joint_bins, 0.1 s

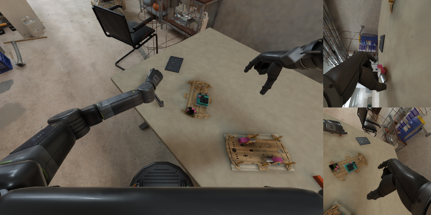R joints 56 81 -37 126 76 -75 33, 412 -331 256, 0 0 -100, 98 18 0, 63, tips 15 -6 124, 15 100 125, 6 43 74, -10 40 66, -21 39 59. L joints 52 19 -74 81 -17 -50 33, 634 53 34, 67 35 -65, -65 70 -29, 54, tips 15 0 125, 15 -94 126, 6 -43 74, -10 -40 66, -21 -39 59. Torso joints 271. Base. Head 0 55. Camera 92 -2 586, 53 0 -85, 0 -100 0

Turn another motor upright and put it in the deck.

128 128 128 128 128 128 128 167 128 128 128 128 128 128 128 128 128 128 128 128 128 128 128 128 127 128 125 127 130 129 144 128 128 128 128 128 128 128 128 128 128 128 128 128 128 128 128 128 128 128 128 128
